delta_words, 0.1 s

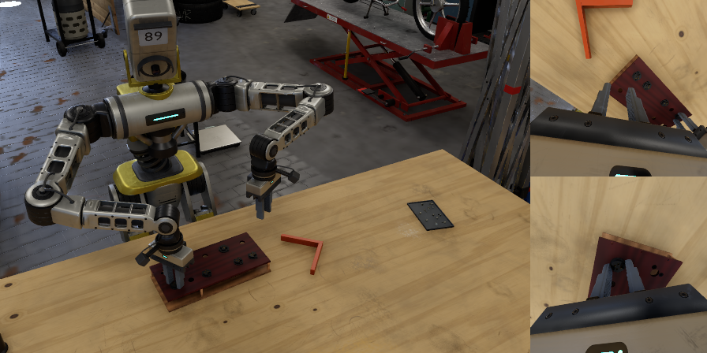R -238 975 973, 0 100 0, -86 1 51, 25. L 0 862 1136, 0 100 0, -51 0 -86, 29. Base. Camera 1794, 0 55 84, 100 0 0

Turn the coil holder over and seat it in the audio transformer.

R up 3 tipaway 0 B500500500
